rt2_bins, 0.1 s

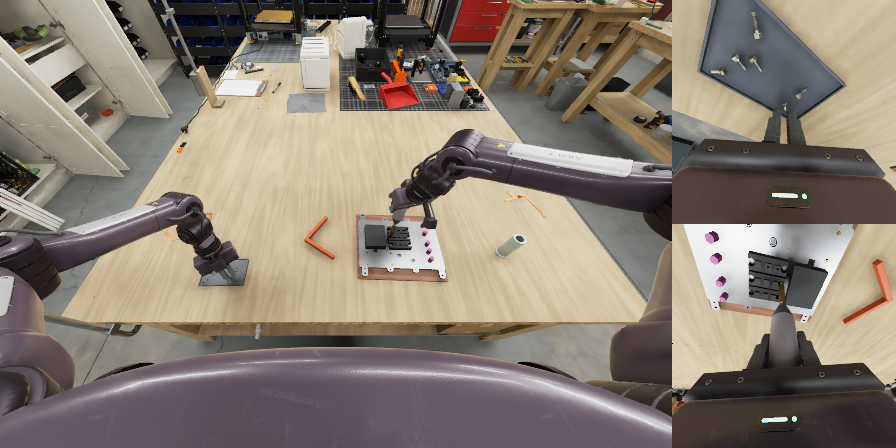R 562 -195 193, 36 10 -93, -26 97 0, 36. L 402 340 26, -29 -19 -94, 55 -83 0, 8. Base. Head 0 55. Camera 130 0 727, 57 0 -82, 0 -100 0

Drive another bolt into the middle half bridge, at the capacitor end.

0 128 128 127 128 128 128 255 127 128 127 128 128 128 234 128 128 128 128 128
